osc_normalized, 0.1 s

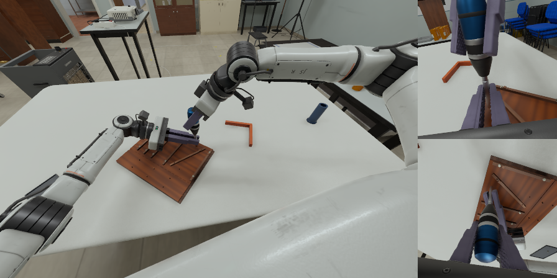R 503 -89 160, 37 41 -83, -75 66 0, 37. L 495 -99 64, -28 -90 -35, -95 30 -1, 11. Base. Head -20 50. Camera 142 -26 496, 60 -22 -77, -34 -94 0

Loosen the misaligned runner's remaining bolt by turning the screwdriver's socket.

[0.000, 0.000, 0.000, 0.000, 0.000, 0.000, 0.57, 0.007, 0.003, -0.001, -0.010, 0.004, 0.073, 1.00, 0.000, 0.000, 0.000, 0.000, 0.000]
